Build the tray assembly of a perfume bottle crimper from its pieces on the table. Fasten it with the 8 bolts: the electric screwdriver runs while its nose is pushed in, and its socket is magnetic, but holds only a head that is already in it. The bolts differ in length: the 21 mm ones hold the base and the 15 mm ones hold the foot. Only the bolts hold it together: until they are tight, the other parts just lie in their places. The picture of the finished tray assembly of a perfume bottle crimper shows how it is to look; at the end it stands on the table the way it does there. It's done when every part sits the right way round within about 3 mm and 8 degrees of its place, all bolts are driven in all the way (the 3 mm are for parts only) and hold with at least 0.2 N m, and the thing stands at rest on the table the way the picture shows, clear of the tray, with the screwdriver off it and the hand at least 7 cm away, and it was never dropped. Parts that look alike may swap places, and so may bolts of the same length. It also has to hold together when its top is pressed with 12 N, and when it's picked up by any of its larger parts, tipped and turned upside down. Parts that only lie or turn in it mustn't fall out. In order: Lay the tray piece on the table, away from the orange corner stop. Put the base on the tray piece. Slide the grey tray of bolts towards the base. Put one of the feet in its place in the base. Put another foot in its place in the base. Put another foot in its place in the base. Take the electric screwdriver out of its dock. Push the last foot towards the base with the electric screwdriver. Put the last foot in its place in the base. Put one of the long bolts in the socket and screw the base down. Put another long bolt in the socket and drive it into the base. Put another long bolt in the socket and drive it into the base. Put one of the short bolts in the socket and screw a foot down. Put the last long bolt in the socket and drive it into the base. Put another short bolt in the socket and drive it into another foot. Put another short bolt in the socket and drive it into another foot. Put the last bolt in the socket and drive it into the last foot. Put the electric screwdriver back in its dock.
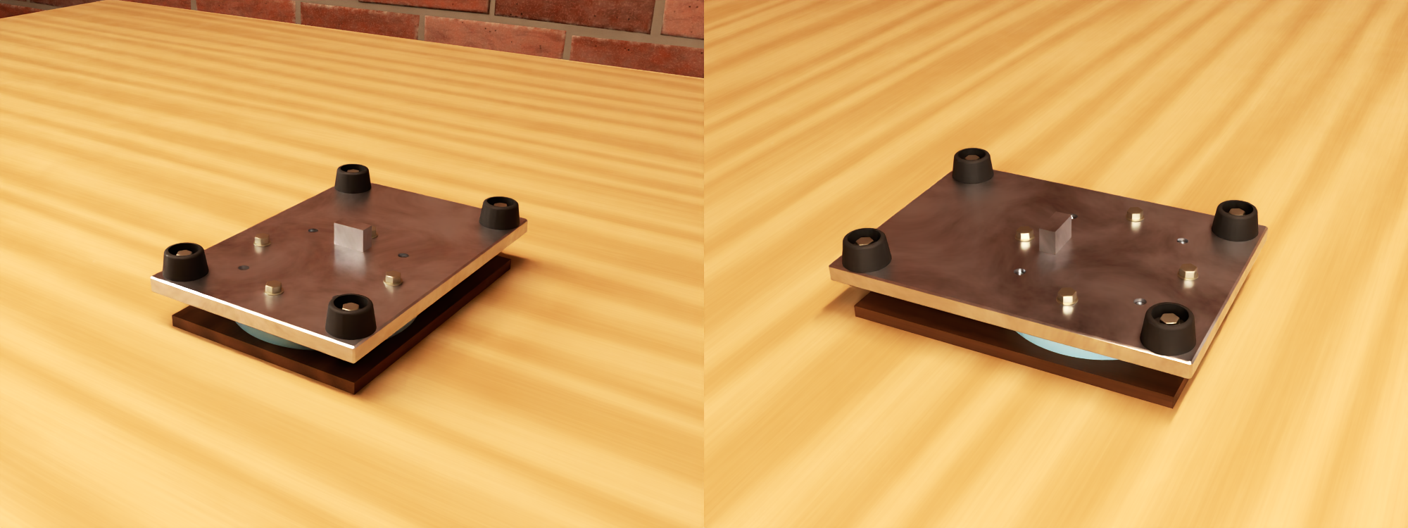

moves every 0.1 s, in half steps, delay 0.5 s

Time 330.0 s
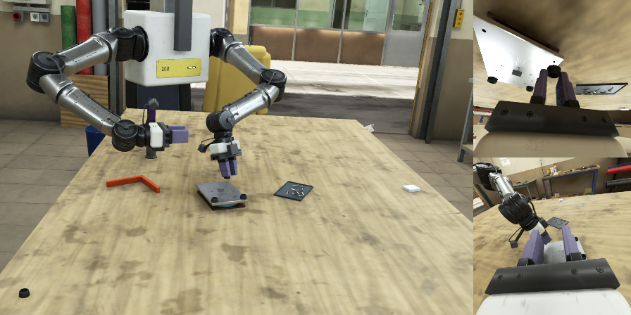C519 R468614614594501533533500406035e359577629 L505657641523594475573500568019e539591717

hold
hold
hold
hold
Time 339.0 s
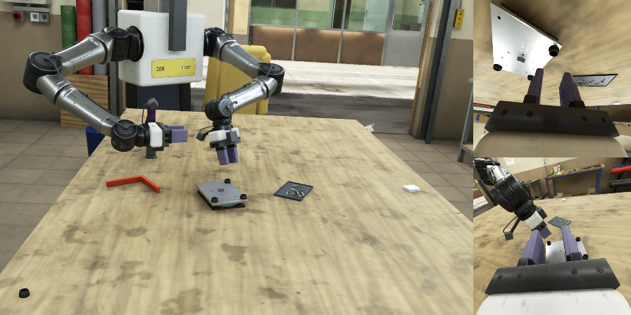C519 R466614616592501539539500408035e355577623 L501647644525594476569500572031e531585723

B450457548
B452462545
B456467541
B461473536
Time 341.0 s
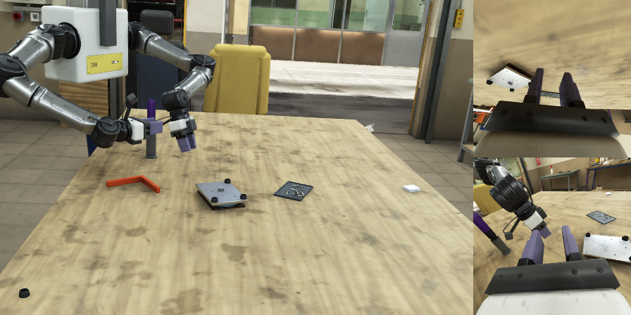C519 R444614636573501568568500427035e338577606 L467647674531594486540500591031e471585759

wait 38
R500498502498498500505 L501500502
R497496514497490495500 L508498508
R493490527492478490517 L517496516
R490484547486462482500 L531492532
R486478558481450477525 L546490548
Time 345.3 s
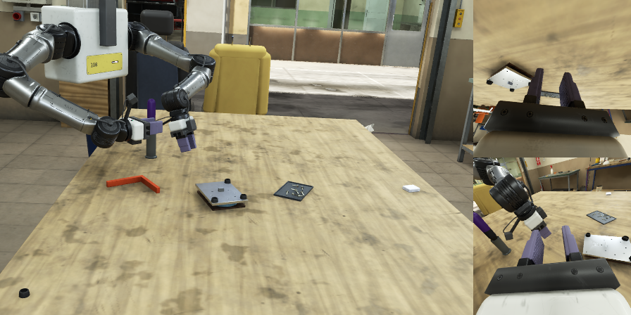C519 R444614636573501568568500427035e338577606 L467647674531594486540500591031e471585759

R482480566480446474500 L559488562
R482480566480444474516 L565488570e532482572
R482480566478444474500 L567488572
R482478564476444473500 L569486573
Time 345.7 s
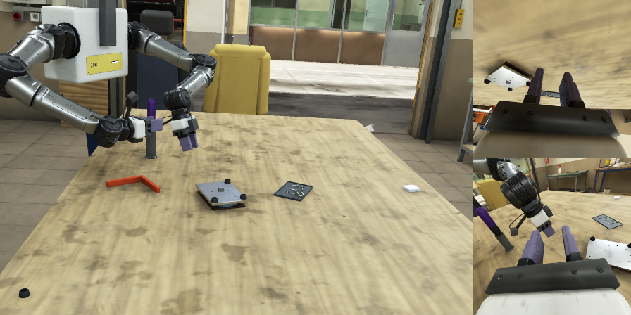C519 R442612641562500579578490439037e341576606 L470646678531594486541500591031e473585763

R480480563476444473500 L567486570
R480482563476446471500 L565486570e518480570
R481482561474448471500e559470511 L558490564
R483482560474448471500 L549490553
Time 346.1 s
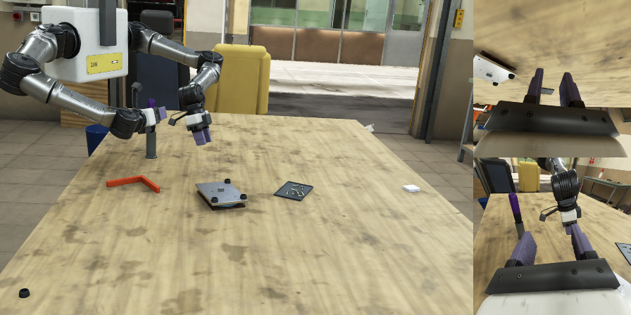C519 R439608655527506596592467477062e352574607 L484643692531594486540500591031e480582778

R484482558472448470500 L532492537
R484484556472448470500 L519494521
R484490556473450469500 L508500508
R486498558473452467500 L503500503
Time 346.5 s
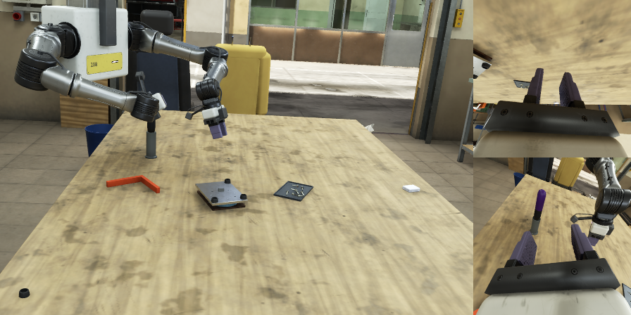C519 R435604669491523597583448520062e363569608 L497641707531594486541500591031e483579793

R486504558471454466500
R487506559469454466500e556454530
R487508559470456464500
R489510559470456462500
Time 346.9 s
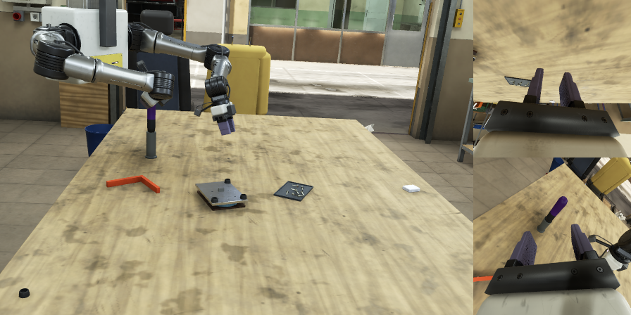C519 R432600682464546581556441559062e375562612 L502639712531594486541500591031e484578799

R491512560471458460500
R495508563471460458500
R497508563472462456500
R497508561472464454500
